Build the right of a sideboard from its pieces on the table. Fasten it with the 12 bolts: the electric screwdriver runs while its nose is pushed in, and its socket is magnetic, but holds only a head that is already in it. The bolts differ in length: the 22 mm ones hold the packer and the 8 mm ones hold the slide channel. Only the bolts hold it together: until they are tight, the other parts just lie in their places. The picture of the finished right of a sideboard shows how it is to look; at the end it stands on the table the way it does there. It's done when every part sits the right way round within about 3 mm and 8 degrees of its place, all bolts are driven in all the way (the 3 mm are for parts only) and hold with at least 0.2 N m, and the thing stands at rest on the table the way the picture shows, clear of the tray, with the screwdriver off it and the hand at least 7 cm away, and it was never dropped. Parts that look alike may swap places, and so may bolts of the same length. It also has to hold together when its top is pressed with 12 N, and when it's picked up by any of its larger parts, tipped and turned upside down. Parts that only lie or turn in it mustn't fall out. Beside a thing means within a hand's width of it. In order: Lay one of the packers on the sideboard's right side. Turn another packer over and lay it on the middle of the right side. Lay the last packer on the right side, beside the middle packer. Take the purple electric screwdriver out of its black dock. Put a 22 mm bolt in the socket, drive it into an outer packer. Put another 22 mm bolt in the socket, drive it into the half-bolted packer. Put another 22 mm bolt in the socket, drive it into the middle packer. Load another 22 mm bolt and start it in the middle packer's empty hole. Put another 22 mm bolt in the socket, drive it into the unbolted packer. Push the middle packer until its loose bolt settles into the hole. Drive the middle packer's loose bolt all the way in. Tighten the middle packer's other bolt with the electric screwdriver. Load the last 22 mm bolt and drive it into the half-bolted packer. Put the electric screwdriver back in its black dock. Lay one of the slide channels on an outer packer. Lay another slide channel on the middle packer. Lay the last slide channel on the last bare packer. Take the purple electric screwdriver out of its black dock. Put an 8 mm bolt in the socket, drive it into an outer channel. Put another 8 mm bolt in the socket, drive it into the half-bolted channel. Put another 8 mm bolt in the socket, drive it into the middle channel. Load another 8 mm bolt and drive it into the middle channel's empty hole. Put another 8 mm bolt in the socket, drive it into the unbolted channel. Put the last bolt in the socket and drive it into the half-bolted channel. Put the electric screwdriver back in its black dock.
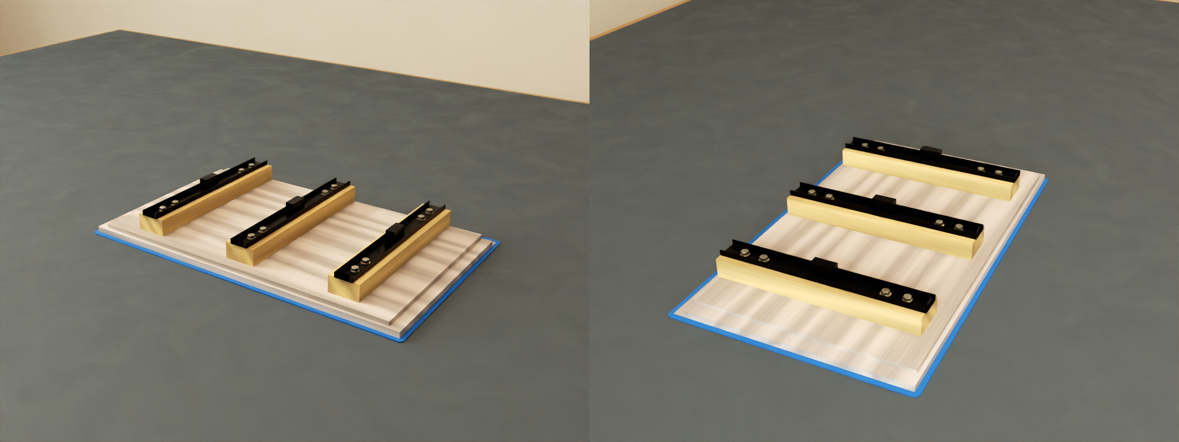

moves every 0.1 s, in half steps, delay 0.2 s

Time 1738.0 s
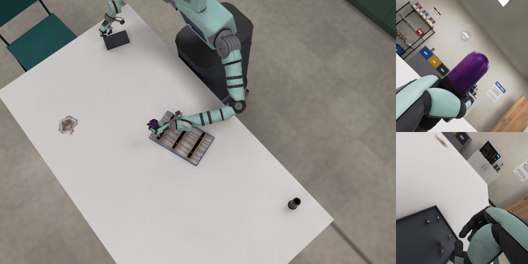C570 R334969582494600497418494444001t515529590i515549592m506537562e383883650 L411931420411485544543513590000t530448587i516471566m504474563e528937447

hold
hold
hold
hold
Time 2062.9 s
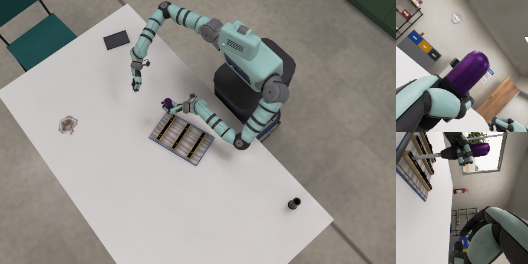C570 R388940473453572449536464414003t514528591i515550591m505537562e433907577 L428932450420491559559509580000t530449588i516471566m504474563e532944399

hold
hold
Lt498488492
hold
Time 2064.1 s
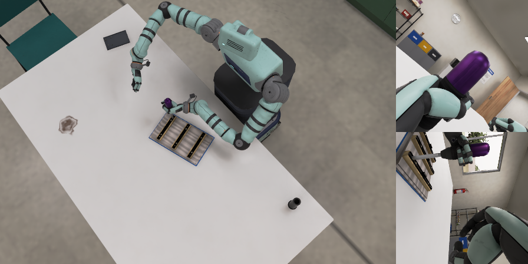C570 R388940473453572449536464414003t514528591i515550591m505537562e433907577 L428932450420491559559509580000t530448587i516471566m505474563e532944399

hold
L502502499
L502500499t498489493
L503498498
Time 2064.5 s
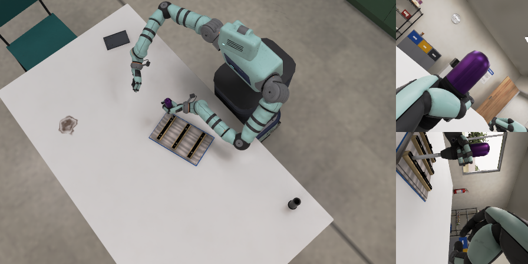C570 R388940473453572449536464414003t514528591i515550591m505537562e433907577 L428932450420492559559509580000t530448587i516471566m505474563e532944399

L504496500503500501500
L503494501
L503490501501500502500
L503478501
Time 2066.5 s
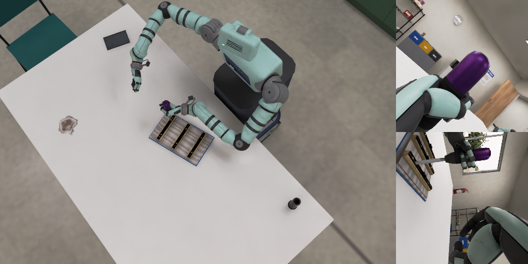C570 R388940473453572449536464414003t514528591i515550591m505537562e434907578 L426930446420488558558509581000t530448587i516471566m505474563e532944399

hold
hold
hold
hold
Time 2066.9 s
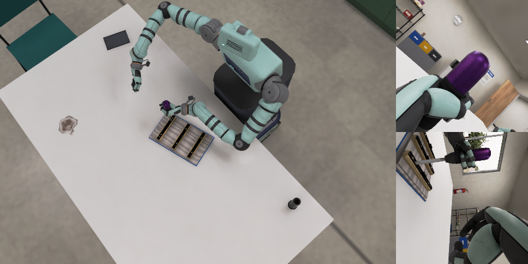C570 R388940473453572449536464414003t514528591i515550591m505537562e434907578 L426930446420489558558509581000t530448587i516471566m505474563e532944399

hold
hold
hold
hold
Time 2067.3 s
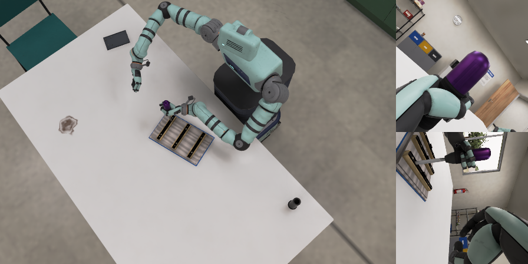C570 R388940473453572449536464414003t514528591i515550591m505537562e434907578 L426930446420489558558509581000t530448587i516471566m505474563e532944399

hold
hold
hold
hold
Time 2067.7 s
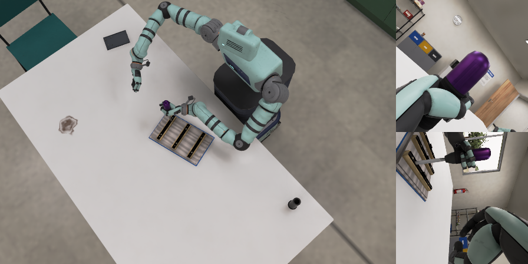C570 R388940473453572449536464414003t514528591i515550591m505537562e434907578 L426930446420489558558509581000t530448587i516471566m505474563e532944399

hold
hold
hold
hold
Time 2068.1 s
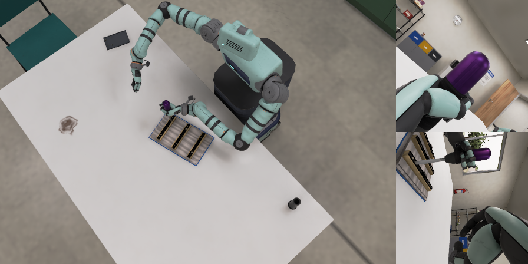C570 R388940473453572449536464414003t514528591i515550591m505537562e434907578 L426930446420489558558509581000t530448587i516471566m505474563e532944398

hold
hold
hold
hold
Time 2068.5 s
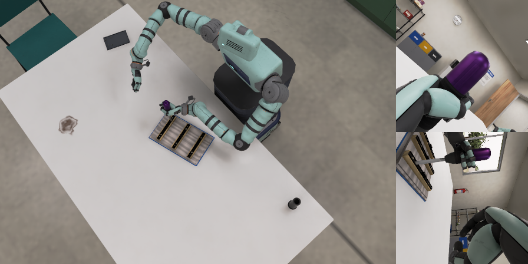C570 R388940473453572449536464414003t514528591i515550591m505537562e434907578 L426930446420489558558509581000t530448587i516471566m505474563e532944398

hold
hold
hold
hold
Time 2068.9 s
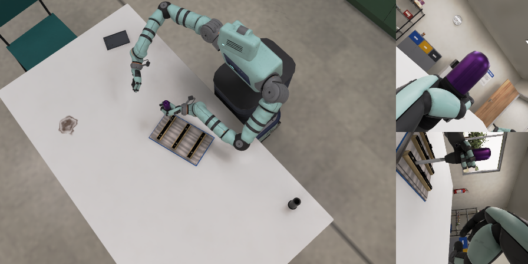C570 R388940473453572449536464414003t514528591i515550591m505537562e434907578 L426930446420489558558509581000t530448587i516471566m505474563e532944398

hold
hold
Li501492476
hold
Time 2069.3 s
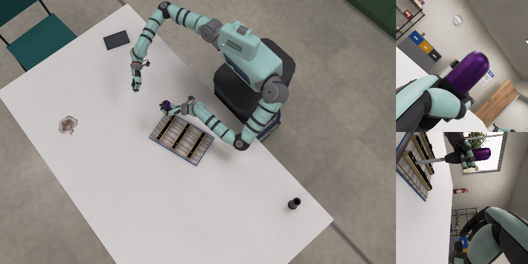C570 R388940473453572449536464414003t514528591i515550591m505537562e434907578 L426930446420489558558509581000t530448587i516471566m505474563e532944398

hold
hold
hold
hold
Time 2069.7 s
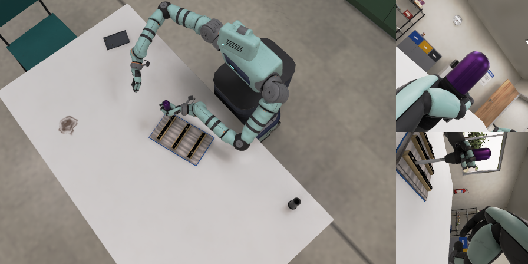C570 R388940473453572449536464414003t514528591i515550591m505537562e434907578 L426930446420489558558509581000t530448587i516471566m505474563e532944398

hold
hold
hold
hold
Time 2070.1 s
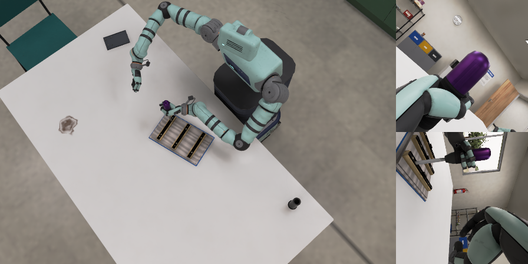C570 R388940473453572449536464414003t514528591i515550591m505537562e434907578 L426930446420489558558509581000t530448587i516471566m505474563e532944398

hold
hold
hold
hold
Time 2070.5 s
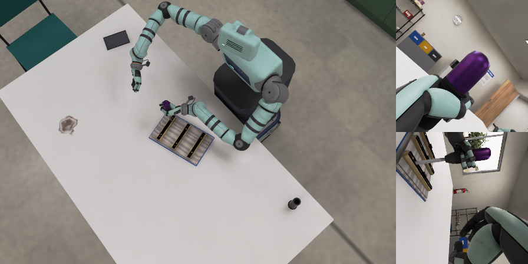C570 R388940473453572449536464414003t514528591i515550591m505537562e434907578 L426930446420489558558509581000t530448587i516471566m505474563e532944398

hold
hold
hold
hold
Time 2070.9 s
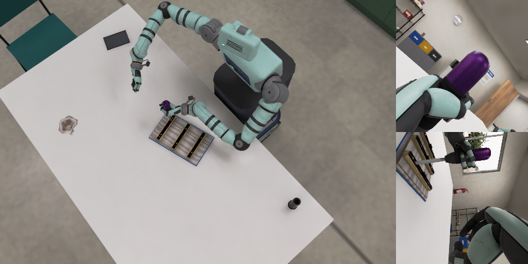C570 R388940473453572449536464414003t514528591i515550591m505537562e434907578 L426930446420489558558509581000t530448587i516471566m505474563e532944398

hold
hold
hold
hold
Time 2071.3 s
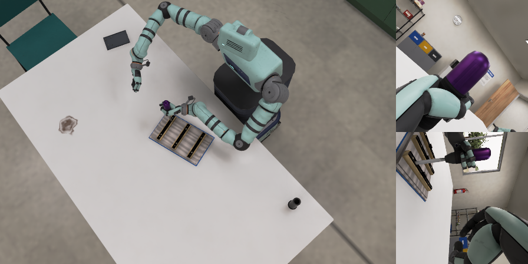C570 R388940473453572449536464414003t514528591i515550591m505537562e434907578 L426930446420489558558509581000t530448587i516471566m505474563e532944398

hold
hold
hold
hold
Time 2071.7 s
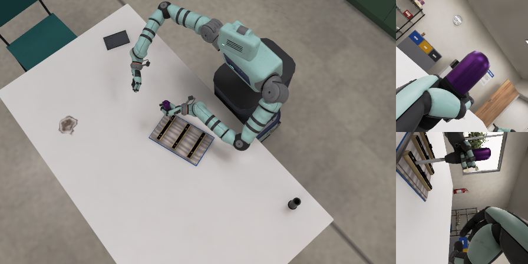C570 R388940473453572449536464414003t514528591i515550591m505537562e434907578 L426930446420489558558509581000t530448587i516471566m505474563e532944398

hold
hold
hold
hold
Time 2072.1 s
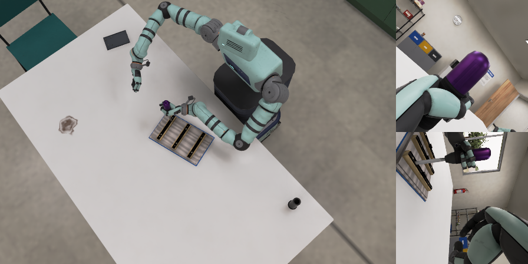C570 R388940473453572449536464414003t514528591i515550591m505537562e434907578 L426930446420489558558509581000t530448587i516471566m505474563e532944398

hold
hold
hold
hold
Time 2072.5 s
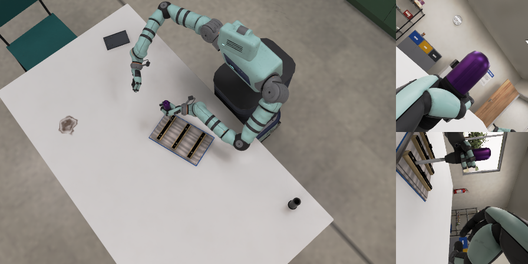C570 R388940473453572449536464414003t514528591i515550591m505537562e434907578 L426930446420489558558509581000t530448587i516471566m505474563e532944398

hold
hold
hold
hold
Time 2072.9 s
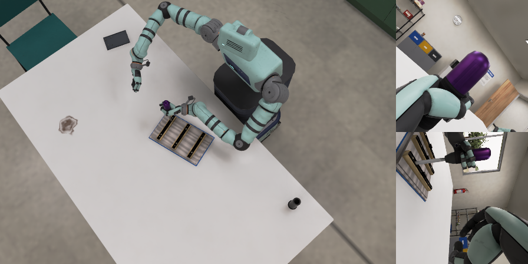C570 R388940473453572449536464414003t514528591i515550591m505537562e434907578 L426930446420489558558509581000t530448587i516471566m505474563e532944398

L506496499
L507498496
hold
hold
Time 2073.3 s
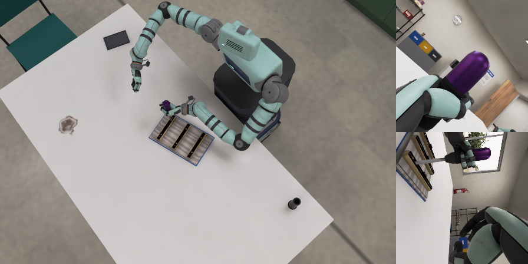C570 R388940473453572449536464414003t514528591i515550591m505537562e434907578 L427930446420489558558509581000t530448587i516471566m505474563e533944398

hold
hold
hold
hold
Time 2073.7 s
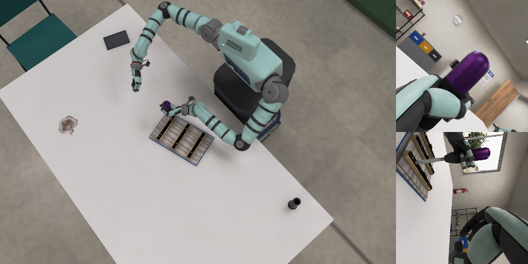C570 R388940473453572449536464414003t514528591i515550591m505537562e434907578 L427930446420489558558509581000t530448587i516471566m505474563e533944398

hold
hold
hold
hold
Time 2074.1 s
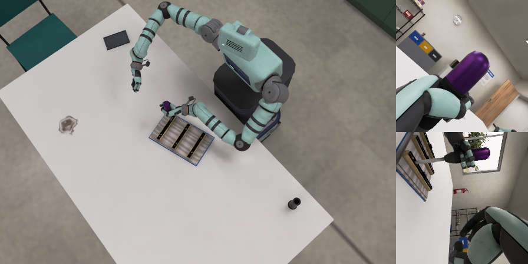C570 R388940473453572449536464414003t514528591i515550591m505537562e434907578 L427930446420489558558509581000t530448587i516471566m505474563e533944398

hold
hold
hold
hold
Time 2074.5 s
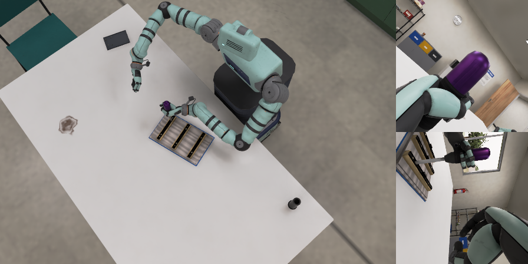C570 R388940473453572449536464414003t514528591i515550591m505537562e434907578 L427930446420489558558509581000t530448587i516471566m505474563e533944398

hold
hold
hold
hold
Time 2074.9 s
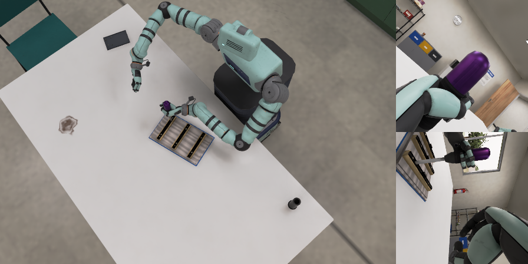C570 R388940473453572449536464414003t514528591i515550591m505537562e434907578 L427930446420489558558509581000t530448587i516471566m505474563e533944398

hold
hold
hold
hold
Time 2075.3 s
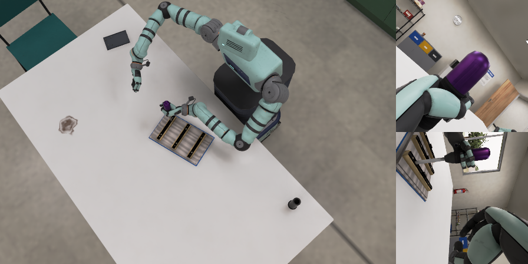C570 R388940473453572449536464414003t514528591i515550591m505537562e434907578 L427930446420489558558509581000t530448587i516471566m505474563e533944398

hold
hold
hold
hold
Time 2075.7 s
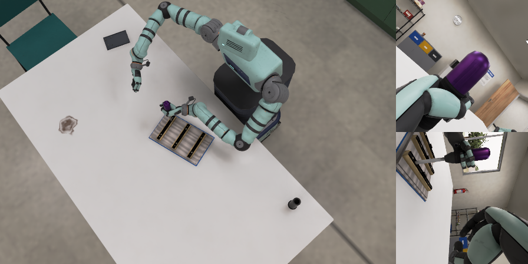C570 R388940473453572449536464414003t514528591i515550591m505537562e434907578 L427930446420489558558509581000t530448587i516471566m505474563e533944398

hold
hold
hold
hold
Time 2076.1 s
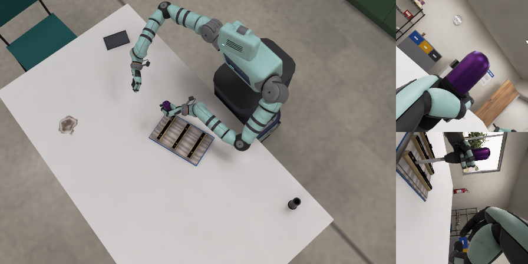C570 R388940473453572449536464414003t514528591i515550591m505537562e434907578 L427930446420489558558509581000t530448587i516471566m505474563e533944398

hold
hold
hold
hold
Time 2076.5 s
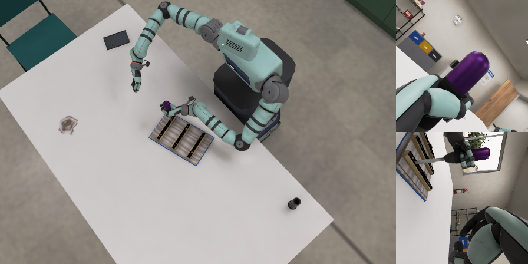C570 R388940473453572449536464414003t514528591i515550591m505537562e434907578 L427930446420489558558509581000t530448587i516471566m505474563e533944398

hold
hold
hold
Lm501487483
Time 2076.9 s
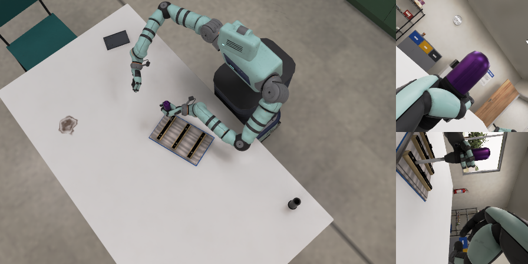C570 R388940473453572449536464414003t514528591i515550591m505537562e434907578 L427930446420489558558509581000t530448587i516471566m505474563e533944398

hold
hold
hold
hold
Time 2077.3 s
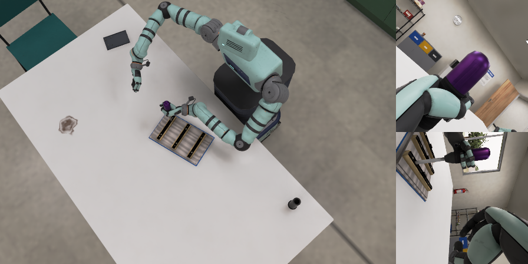C570 R388940473453572449536464414003t514528591i515550591m505537562e434907578 L427930446420489558558509581000t530448587i516471566m505474563e533944398

hold
hold
hold
hold
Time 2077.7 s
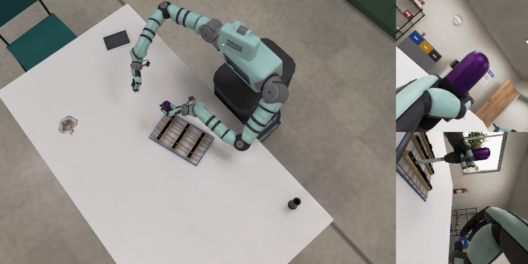C570 R388940473453572449536464414003t514528591i515550591m505537562e434907578 L427930446420489558558509581000t530448587i516471566m505474563e533944398

hold
L503500501m500487482
L503504501
L503508501
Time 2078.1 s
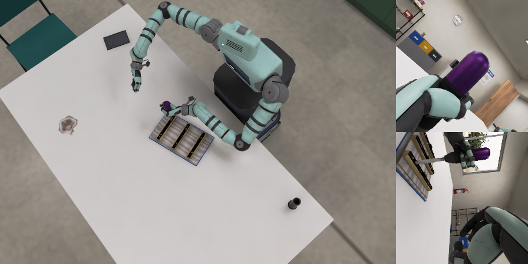C570 R388940473453572449536464414003t514528591i515550591m505537562e434907578 L427930446420489558558509581000t530448587i516471566m505474563e533944398

hold
L502504499503500501500
L502504499
hold
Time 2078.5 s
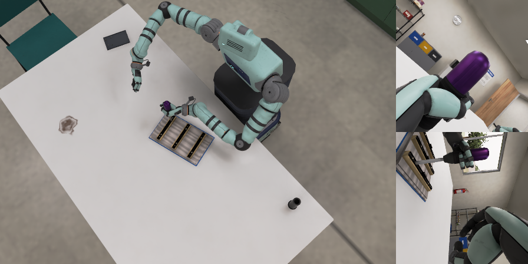C570 R388940473453572449536464414003t514528591i515550591m505537562e434907578 L427931446420489558558509581000t530448587i516471566m505474563e533944399

L503502501
L503504501i500492476
hold
hold
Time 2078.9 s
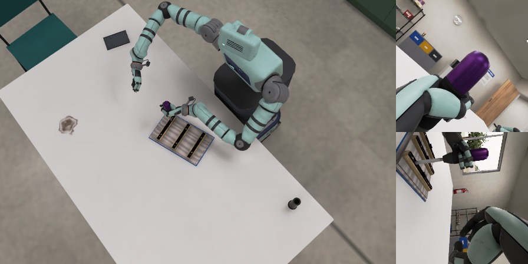C570 R388940473453572449536464414003t514528591i515550591m505537562e434907578 L427931446419489558558509581000t530448587i516471566m505474563e533944399

L503504498
hold
L503504501504500502500m500487482
hold
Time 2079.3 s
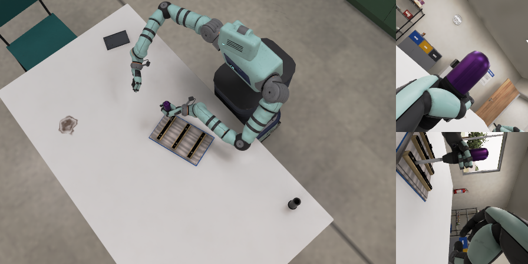C570 R388940473453572449536464414003t514528591i515550591m505537562e434907578 L427932446420489559558509581000t530448587i516471566m505474563e533944399

L503506498t499489493i501492476
hold
L502504499
hold
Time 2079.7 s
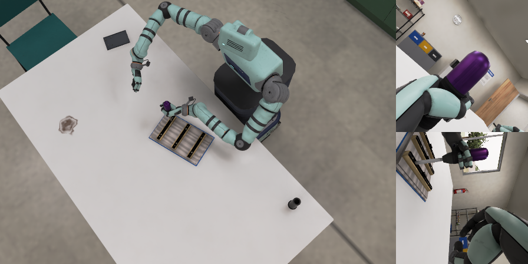C570 R388940473453572449536464414003t514528591i515550591m505537562e434907577 L427932446420489559558509581000t530448587i516471566m505474563e533944399

hold
hold
hold
hold
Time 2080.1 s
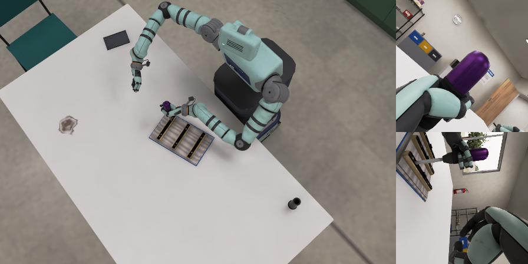C570 R388940473453572449536464414003t514528591i515550591m505537562e433907577 L427932446420489559558509581000t530448587i516471566m505474563e533944399

L503506498
Lt498489493
L502504499
L502504499
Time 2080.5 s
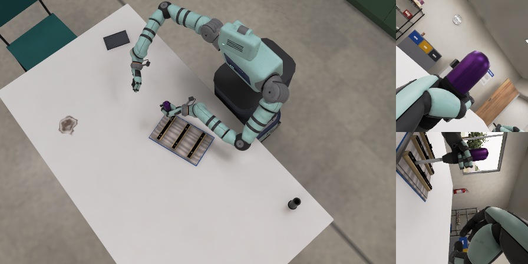C570 R388940473453572449536464414003t514528591i515550591m505537562e434907577 L427932446420489559558509581000t530448587i516471566m505474563e533944399

hold
hold
Lm499487482
hold
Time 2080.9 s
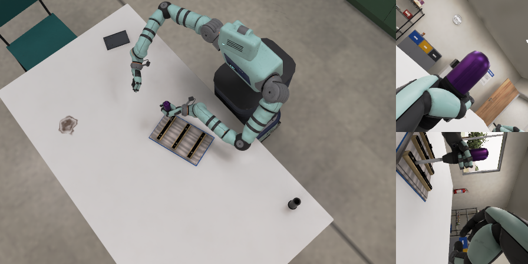C570 R388940473453572449536464414003t514528591i515550591m505537562e434907577 L427932446420489559558509581000t530448587i516471566m505474563e533944399

hold
L503506498
hold
Lm500487482
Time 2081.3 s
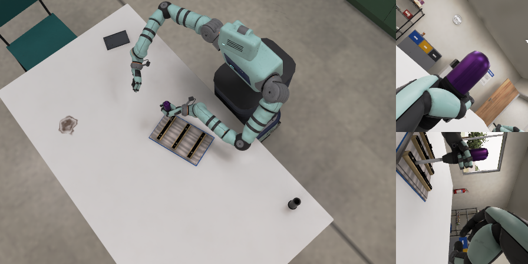C570 R388940473453572449536464414003t514528591i515550591m505537562e434907577 L427932446420489559558509581000t530448587i516471566m504474563e533944399

L502506499
hold
Lm501487482
Le520542532
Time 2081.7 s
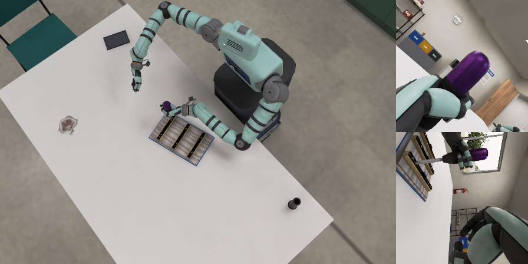C570 R388940473453572449536464414003t514528591i515550591m505537562e433907577 L427932446420489559558509581000t530448587i516471566m504474563e533944399

hold
hold
hold
hold
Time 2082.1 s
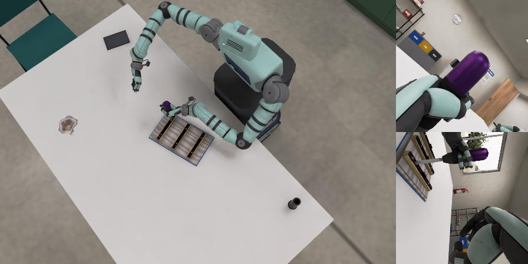C570 R388940473453572449536464414003t514528591i515550591m505537562e434907577 L427932446420489559558509581000t530448587i516471566m505474563e535948402

hold
hold
hold
Li500492476
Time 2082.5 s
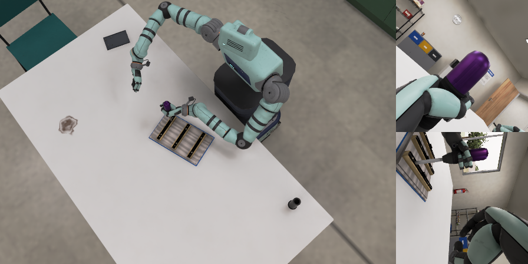C570 R388940473453572449536464414003t514528591i515550591m505537562e434907577 L427932446420489559558509581000t530448587i516471566m505474563e535948402

Lm500487482
hold
hold
Lt498489493
